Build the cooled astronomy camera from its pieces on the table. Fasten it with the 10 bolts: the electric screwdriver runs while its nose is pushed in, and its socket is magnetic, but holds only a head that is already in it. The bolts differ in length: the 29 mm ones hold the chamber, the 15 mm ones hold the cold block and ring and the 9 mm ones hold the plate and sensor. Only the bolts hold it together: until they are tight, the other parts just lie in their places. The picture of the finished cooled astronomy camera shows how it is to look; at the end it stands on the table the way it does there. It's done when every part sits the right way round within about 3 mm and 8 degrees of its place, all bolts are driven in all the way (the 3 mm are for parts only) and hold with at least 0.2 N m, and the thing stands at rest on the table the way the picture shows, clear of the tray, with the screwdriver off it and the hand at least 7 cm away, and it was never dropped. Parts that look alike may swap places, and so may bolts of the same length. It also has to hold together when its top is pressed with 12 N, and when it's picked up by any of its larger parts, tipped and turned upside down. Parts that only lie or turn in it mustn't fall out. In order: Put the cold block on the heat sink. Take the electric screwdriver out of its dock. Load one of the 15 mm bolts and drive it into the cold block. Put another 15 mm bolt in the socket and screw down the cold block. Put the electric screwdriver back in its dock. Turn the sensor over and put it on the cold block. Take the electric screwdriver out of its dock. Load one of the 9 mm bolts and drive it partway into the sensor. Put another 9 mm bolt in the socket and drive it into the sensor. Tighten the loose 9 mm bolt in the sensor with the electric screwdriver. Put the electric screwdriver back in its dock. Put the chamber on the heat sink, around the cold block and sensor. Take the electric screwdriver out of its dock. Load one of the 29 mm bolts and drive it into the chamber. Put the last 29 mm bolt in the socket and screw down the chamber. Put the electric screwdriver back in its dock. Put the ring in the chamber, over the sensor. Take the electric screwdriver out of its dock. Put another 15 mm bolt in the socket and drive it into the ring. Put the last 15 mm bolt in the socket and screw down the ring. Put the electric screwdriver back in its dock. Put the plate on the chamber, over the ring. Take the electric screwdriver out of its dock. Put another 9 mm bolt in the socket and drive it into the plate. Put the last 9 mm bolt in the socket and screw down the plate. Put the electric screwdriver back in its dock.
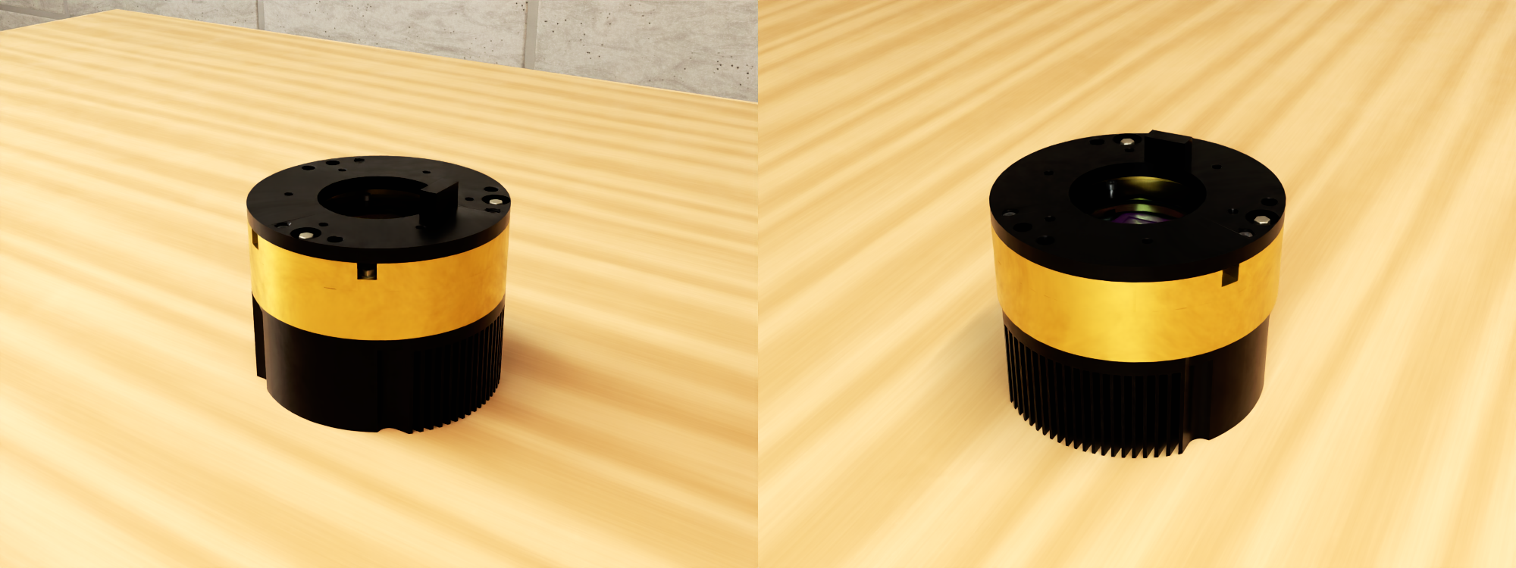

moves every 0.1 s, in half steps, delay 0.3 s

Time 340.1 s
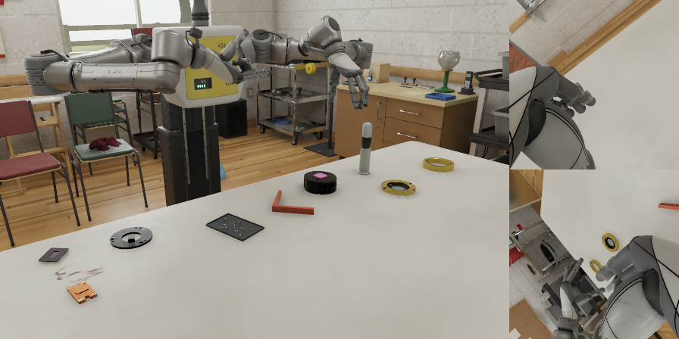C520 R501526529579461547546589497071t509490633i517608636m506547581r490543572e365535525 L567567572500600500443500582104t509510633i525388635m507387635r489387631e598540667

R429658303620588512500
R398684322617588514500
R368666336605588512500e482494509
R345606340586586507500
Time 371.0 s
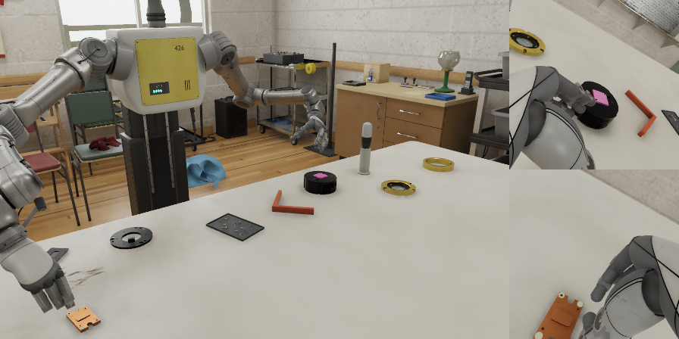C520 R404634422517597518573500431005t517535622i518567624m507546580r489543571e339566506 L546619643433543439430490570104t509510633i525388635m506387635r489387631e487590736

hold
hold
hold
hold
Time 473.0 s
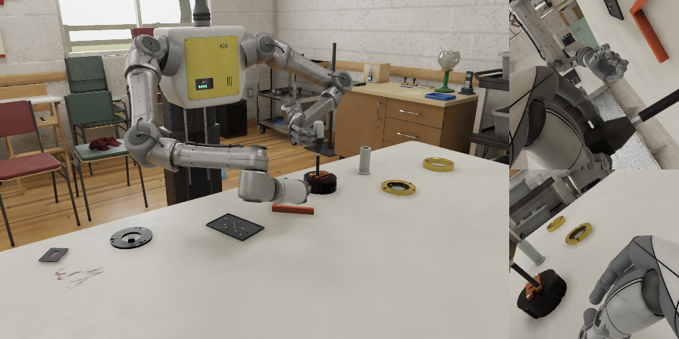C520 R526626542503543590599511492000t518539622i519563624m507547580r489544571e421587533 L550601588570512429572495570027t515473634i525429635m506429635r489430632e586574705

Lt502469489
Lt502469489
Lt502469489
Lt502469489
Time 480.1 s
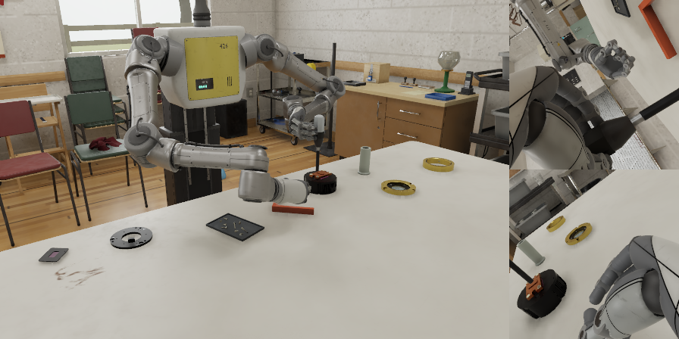C520 R526626541503543590599511492000t518539622i519563624m507547580r489544571e421587533 L550596588570513429572495570027t515473634i525429635m506429635r490430631e580581712

Lt502469489
Lt502469489
Lt502469489
Lt502469489
Lt502469489
Lt502470489
Lt502470489
Lt502470490
Lt502470490
Lt502470490
Lt502470490
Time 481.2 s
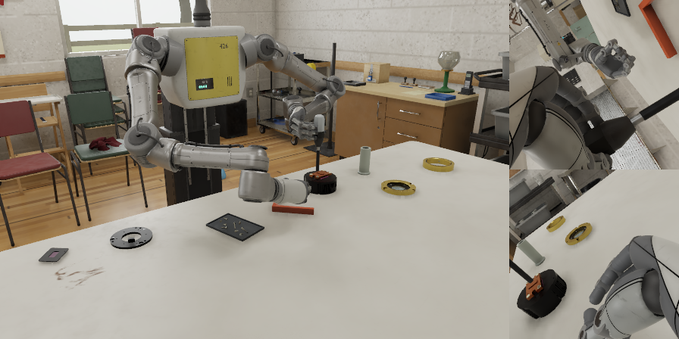C520 R526626541503543590599511492000t518539622i519563624m507547580r489544571e421587533 L550596588570513429572495570027t515473634i525429635m506429635r490430631e580581712

Lt502470490
Lt502470490
Lt502470490
Lt502470490
Lt502470490
Lt502470490
Lt502470490
Lt502470490
Lt502470490
Lt502470490
Lt502470490
Lt502470490
Lt502470490
Lt502470490
Lt502470490
R494498501499500504500 L497492495t502470490
R488500500496500512500 L498482488t502470490
R480502499493502521500e491472480 L500468476t502470490
R468504495487504534500 L500450464498500498500t502470490
R456508495481506546500i500499500 L501438454t502470490r499505499
R448510498476510553500t500503499i500496498m500500499r500500499 L502434450498500500500t502470490e530484424
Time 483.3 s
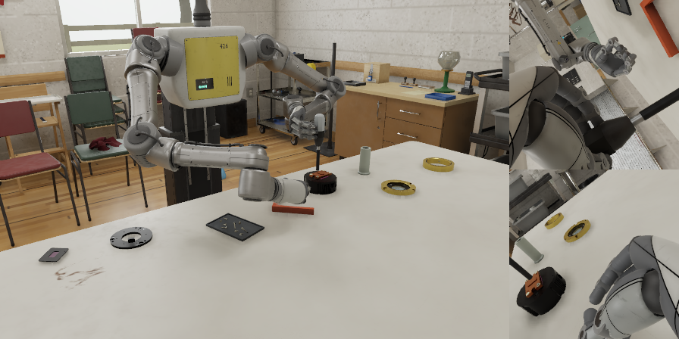C520 R525627542501544590599514492000t518539622i519563624m507547580r489544571e420586533 L550595587570513429572495570027t515473634i525429635m506429635r490430631e581581710

R443510499471516554500t500506498i501494497m500500496r500500497 L499440455498500500500t502470490
R441508501468522552500 L499456467t502470490
R439508501464526547500t500498501i500502502m500500502r500500501 L497470481498500498500t502470490
R435508502461532543500m500500502 Lt502470490
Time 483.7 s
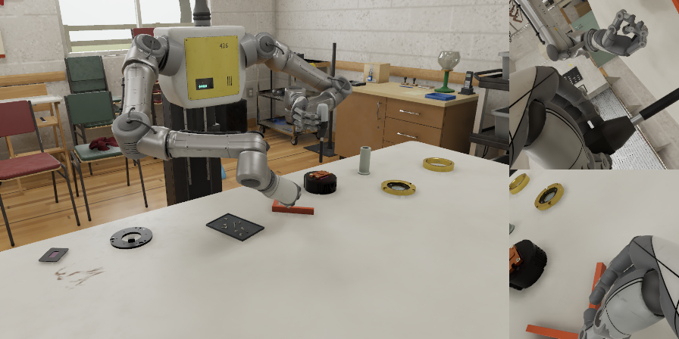C520 R515630540488555582586547481000t518540622i519561623m507547579r489544571e412573524 L551582576570512429571496570027t515473634i525429635m506429635r489430632e587578694

R435510502460538534500i499503502m500500502 Lt501470490
R435510502457542528500m500500501 Lt501470490
R435512500455544519500 Lt501470490
R437512500456546509500 Lt501470490
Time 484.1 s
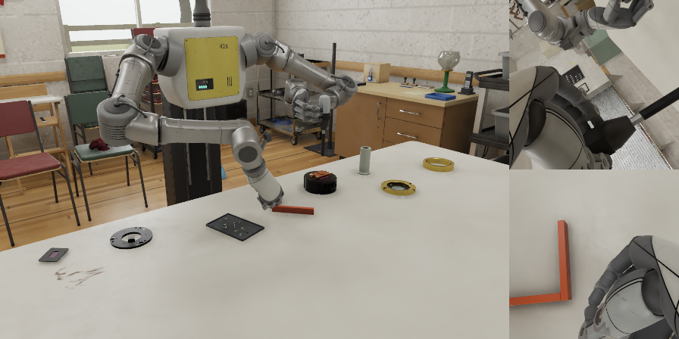C520 R503633539483569571563562454000t518541622i520561623m507547579r489544570e406566520 L551577572570511429571495570027t515473634i525429635m506429635r489430632e588577690

R439514503457548501500 Lt501470490
R441514503457550493500 Lt501470490
R441514503457550487500 Lt501470490
R441514505460548482500 Lt501470490
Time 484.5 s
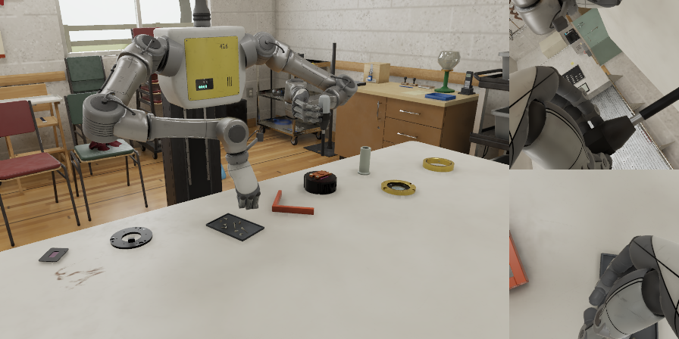C520 R489636538495588547530546416000t518540622i519562624m507546580r489544571e394567522 L551577572570511429571495570027t515473634i525429635m506429635r489430632e588577691

R444514506463546476500 Lt501470490
R449514504467542475500 Lt501470490
R459512502473534478500 Lt501470490
R471510502480524483500e477530529 Lt501470490
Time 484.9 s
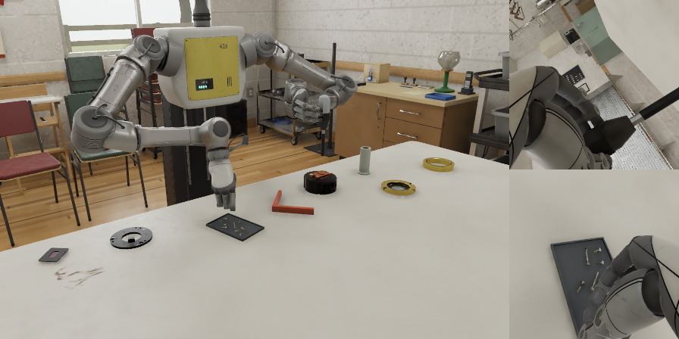C520 R479639537514597520503520402000t518540622i519562624m507546580r489544571e386575527 L551577572570511429571495570027t515473634i525429635m506429635r489430632e588577691

R482508501489514490500 Lt501470490r500506498
Lt501470490
R498502502498502500500 L500498502t501470490
Lt501470490r500505498
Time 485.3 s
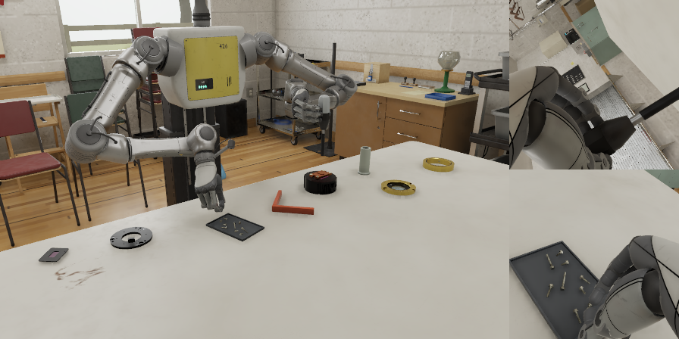C520 R471640536532595496481502402000t518540622i519562624m507546580r489544571e377585535 L551577572570511429571495570027t515473634i525429635m506429635r489430632e588577691

R498500502 Lt501470490
Lt501470490
Lt501470490r500504499
Lt501470490
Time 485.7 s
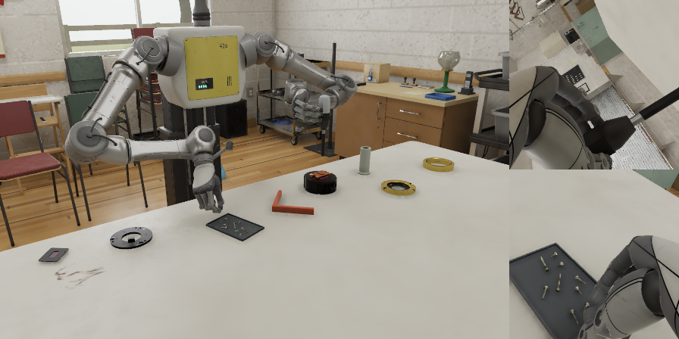C520 R470641536534594493478500402000t518540622i519562624m507546580r489544571e377586537 L551577572570511429571495570027t515473634i525429635m506429635r489430631e588577691

Lt501470490
Lt501470490
Lt501470490m500508497
Lt501470490
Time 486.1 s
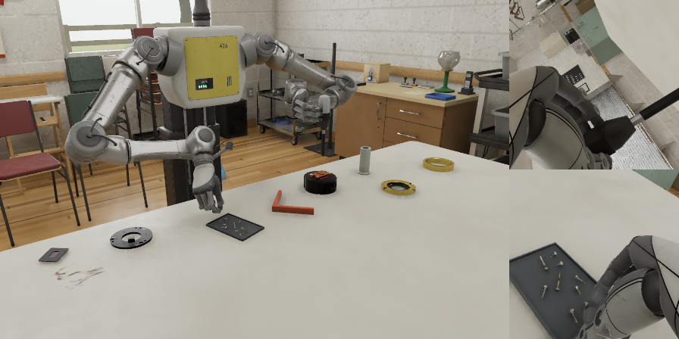C520 R470641536534594493478500402000t518540622i519562624m507546580r489544571e377586537 L551577572570511429571495570027t515473634i525429635m506429635r489430631e588577691

Lt501470490
Lt501470490
Lt501470490
Lt501470490
Lt501470490
Lt501470490
Lt501470490
Lt501470490
Lt500470490
Lt500470490
R502500502t500498500i500502500 Lt500470490
R506506501 Lt500470490
R510512500500498500500 Lt500470490
R516518498 Lt500470490
R516520500 Lt500470490
R510520500 Lt500470490
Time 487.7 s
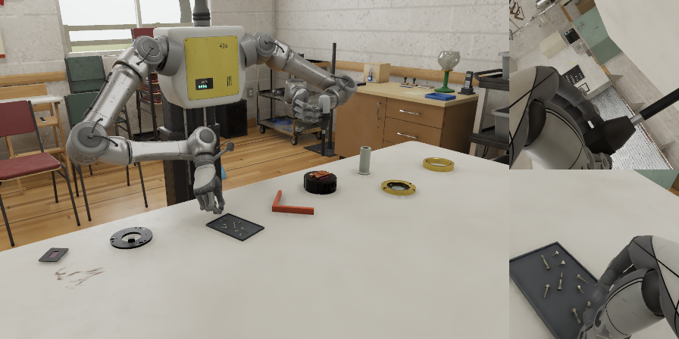C520 R471643536534594493478500402001t518538622i519563624m507547580r489544571e378587537 L551577572570511429571495570027t515473634i525429635m506429635r489430631e588577691

R502516500 Lt500470490
R500510502 Lt500470490
R500506502 Lt500470490
Lt500470490
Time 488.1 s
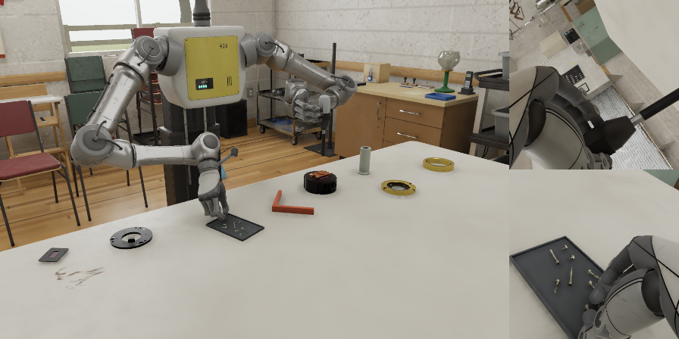C520 R474647536533594493479500402001t518538622i519563624m507547580r489544571e380589537 L551577572570511429571495570027t515473634i525429635m506429635r489430631e588577691

Lt500470490
Lt500470490
Ri499501500 Lt500470490
Lt500470490
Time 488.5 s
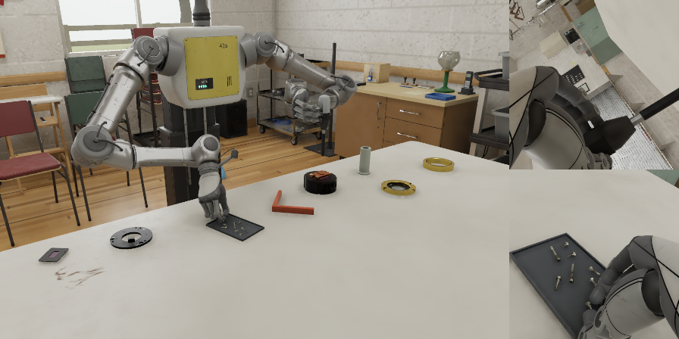C520 R474648536534594493479500402001t518538622i519563623m507547580r489544571e380589538 L551577572570511429571495570027t515473634i525429635m506429635r489430631e588577691

Ri499502501 Lt500470490
Lt500470490
Lt500470490
Lt500470490
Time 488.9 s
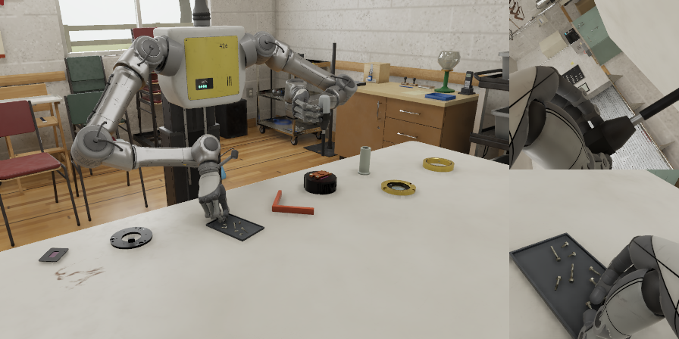C520 R474648536534594493479500402001t518538622i519563623m507547580r489544571e380589538 L551577572570511429571495570027t515473634i525429635m506429635r489430631e588577691

Ri500500501 Lt500470490
Rt500504501i500496501 Lt500470490
Rt501504500 Lt500470490
R500502502t501505500i501495500 Lt500470490r501505499
Rt501505500i501495500 Lt500470490
R500500502t500502499i500498499 Lt500470490
Rt500505498i500496498m500501498r500500498 Lt500470490
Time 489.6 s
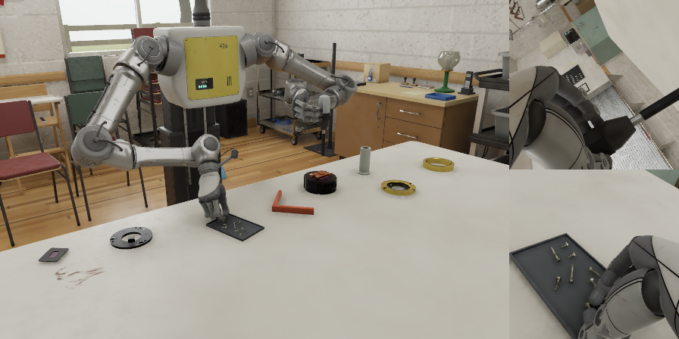C520 R474648536534594493479500402000t518541623i519561624m507546580r489544571e380589538 L551577572570511429571495570027t515473634i525429635m506429635r489430631e588577691

Ri500496498m500500497r500500497 Lt500470490
R498500502t500505499m500500496r500500497 Lt500470490
Ri501496498m500500497r500500497 Lt500470490
Rt501506498i501495498m500500497r500500497 Lt500470490
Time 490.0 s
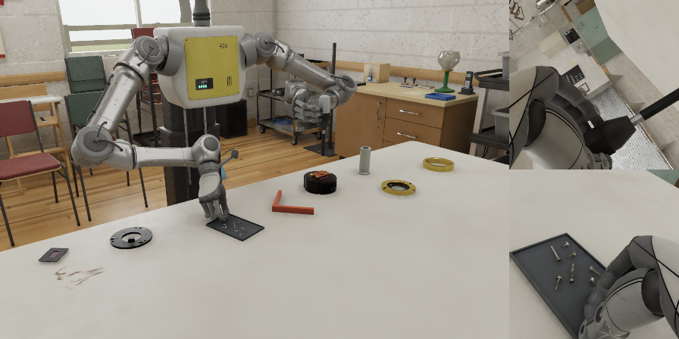C520 R474648536534594493479500402000t519544622i520557623m507547579r489544571e380589538 L551577572570511429571495570027t515473634i525429635m506429635r490430632e588577691

Rt500504498i500497498m500500497r500500497 Lt500470490
Rt500504498m500500497r500501498 Lt500470490
Rt500504498 Lt500470490
Lt500470490
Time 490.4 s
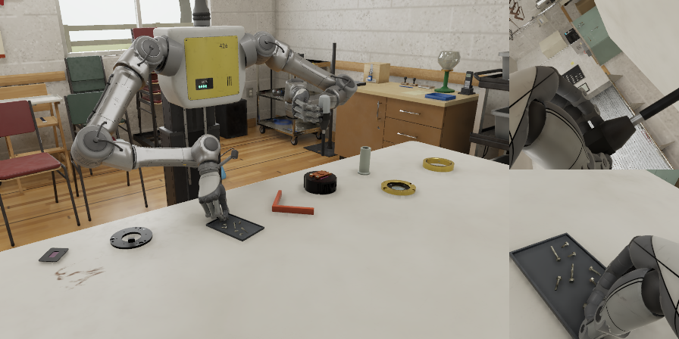C520 R474648536534594493479500402000t519545622i520556623m507547575r489544566e380589538 L551577572570511429571495570027t515473634i525429635m506429635r490430632e588577691

Rt500504499e460632652 Lt500470490
Lt500470490
Rt500505498i501496498 Lt500470490
Rt500504498i500496499r500500499 Lt500470490
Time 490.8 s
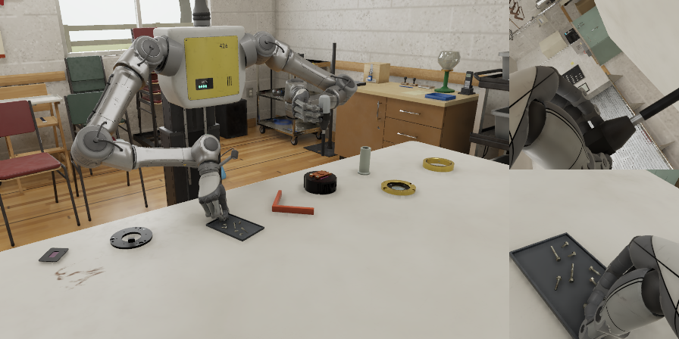C520 R474648536534594493479500402000t519545622i520557623m507547572r489545565e380589538 L551577572570511429571495570027t515473634i525429635m506429635r490430632e588577691

Rt500505498i501496498 Lt500470490
R500498500t500505498m500501499r500501498 Lt500470490
R500494502t500504498i500497499r500501499 Lt500470490
R498486502t500504498 Lt500470490
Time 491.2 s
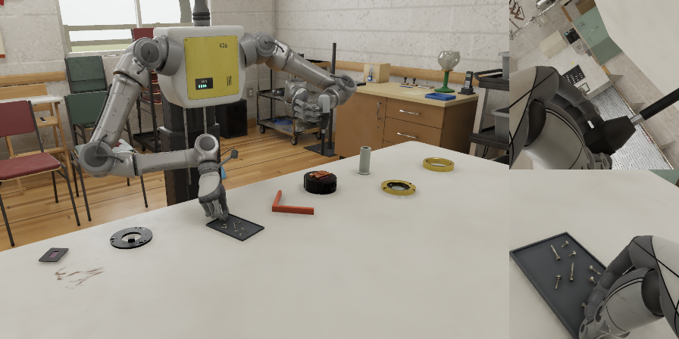C520 R474648536534594493479501402000t519545622i520556623m507547572r489545564e375606557 L551577573570511429571495570027t515473634i525429635m506429635r490430632e588577691

R496478499t500505498r500500501 Lt500470490
R496476499i501495498 Lt500470490
R500478502t500507497i501494497m499500499r500500499 Lt500470490
R500486502t500508497i501493497m499500498 Lt500470490
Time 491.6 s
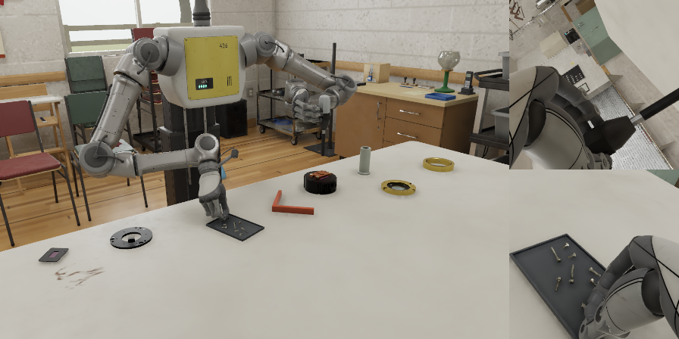C520 R474647536534594493479501402000t519545622i520557623m507548571r489546563e375606557 L551577572570511429571495570027t515473634i525429635m506429635r490430632e588577691

Rm500500498r499501497 Lt500470490
Rm500500498 Lt500470490
Rt501508496 Lt500470490r499506498
Rt501508496m500501499 Lt500470490
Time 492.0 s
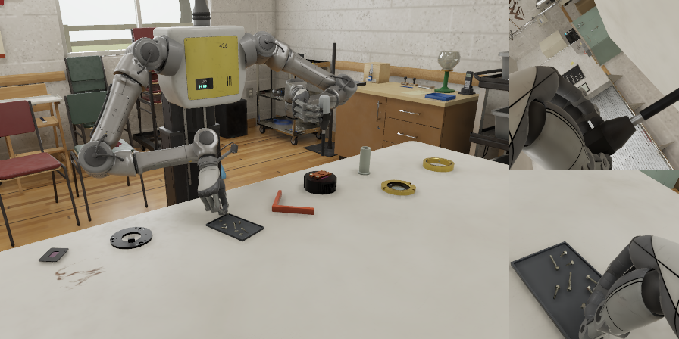C520 R474643536534594493479500402000t519545622i520556623m507548570r489546563e375605556 L551577572570511429571495570027t515473634i525429635m506429635r490430632e588577691

Rt501508496 Lt500470490
Rt501508496 Lt500470490r500505498
Rt501508496 Lt500470490
Rt501508496 Lt500470490
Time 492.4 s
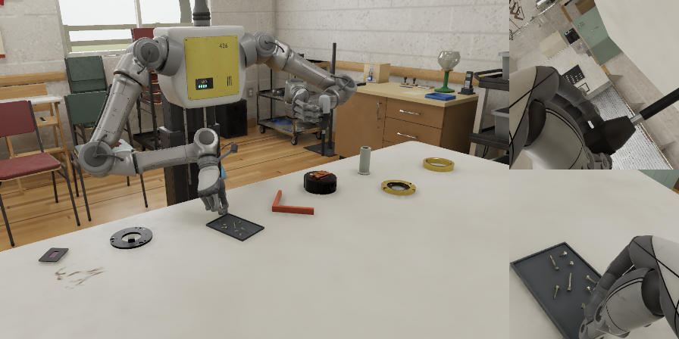C520 R474643536534594493479500402000t519545622i520556624m507549568r488546561e375605556 L551577572570511429571495570027t515473634i525429635m506429635r489430631e588577691

Rt501508496 Lt500470490r500504499
Rt501508496 Lt500470490
Rt501508496 Lt500470490
Rt501508496 Lt500470490
R500496500t501508496 L496496499498498502500t500470490
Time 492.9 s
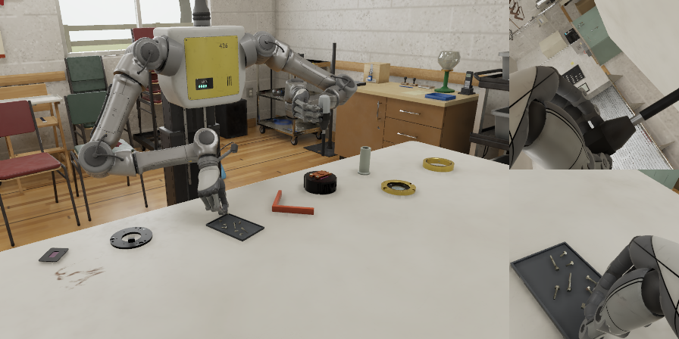C520 R474643536534594493479500402000t519545622i520556624m507549568r488546561e375605556 L551577572570511429571495570027t515473634i525429635m506429635r489430631e588577691

R500492500500498500500t501508496 L491494495497496504500t500470490
R503484496502496498500t500508496 L482490487495494507500t500470490
R506476485503494496500t500508496 L471486477490490513500t500470490
R512468472503490494500t500508496 L460484470485486518500t500470490e463566427
